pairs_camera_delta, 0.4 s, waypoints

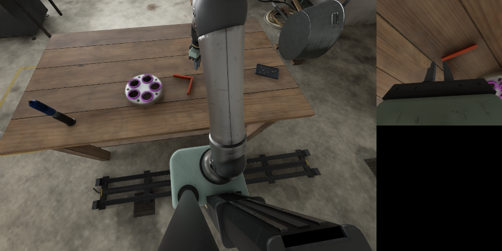R 50 -343 727, -1 40 92, -52 78 -34, 17. Base. Camera 632, 0 -40 -91

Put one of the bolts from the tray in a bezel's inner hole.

position x=+162 y=-14 z=+4 rotation rx=-0.2 ry=+5.2 rz=+11.3 grip=-5
